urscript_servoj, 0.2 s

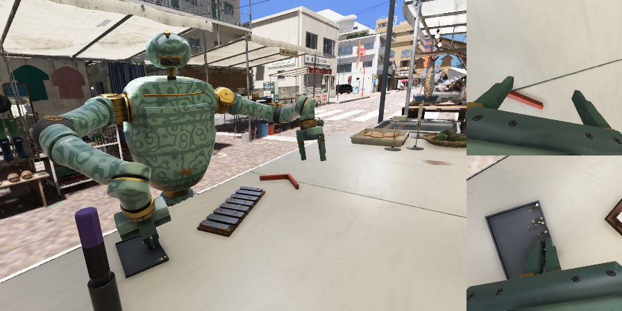R joints 95 38 -100 68 140 -102 64, 544 -259 20, -33 18 -93, 11 98 16, 6. L joints 49 67 -29 109 107 -114 -35, 504 412 103, 21 0 -98, 96 -18 20, 105. Torso joints 224. Base. Camera 1112 -370 374, -81 53 -25, 56 83 -5
servoj([1.6504, 0.6695, -1.7457, 1.1954, 2.4462, -1.7862, 1.1095]) # right
rq_move(240) # right
servoj([0.8482, 1.1736, -0.5057, 1.8956, 1.8599, -1.9839, -0.6029]) # left
rq_move(13) # left
set_torso([0.224])
set_base([0.000, 0.000, 0.0000])

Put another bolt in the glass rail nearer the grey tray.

servoj([1.6464, 0.6449, -1.7397, 1.1693, 2.4460, -1.8336, 1.0403]) # right
set_base([0.000, 0.000, -0.0004])
